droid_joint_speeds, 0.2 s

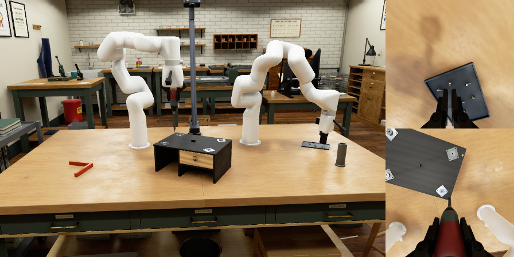R joints 56 -34 -8 130 -5 84 62, 277 -115 333, 1 -1 -100, -21 -98 0, 36. L joints -8 28 -66 136 37 42 -63, 153 732 43, -5 -5 -100, 64 -77 0, 6. Camera 1756 -84 585, -96 4 -27, 5 100 -1

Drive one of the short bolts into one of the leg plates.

[-0.01, 0.00, -0.02, 0.06, -0.01, -0.07, -0.02, 1.00, -0.11, 0.06, 0.15, 0.00, 0.10, -0.07, -0.05, 0.91]
